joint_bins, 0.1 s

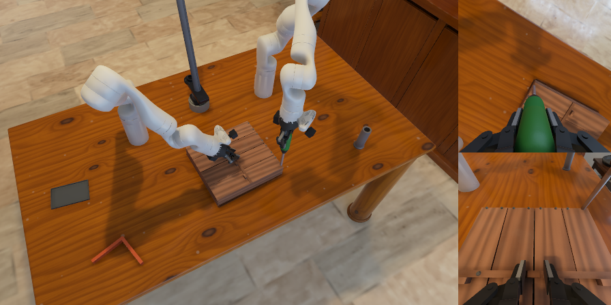R joints -11 46 -43 122 -47 12 120, 387 -15 850, -3 64 -77, 100 5 0, 28. L joints 3 32 -34 84 20 70 -70, 506 140 988, 1 2 -100, 51 -86 -2, 36. Camera 1078 -391 1966, -51 27 -82, 45 89 1

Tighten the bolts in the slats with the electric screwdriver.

128 128 128 128 128 128 128 83 128 128 128 127 128 129 128 0
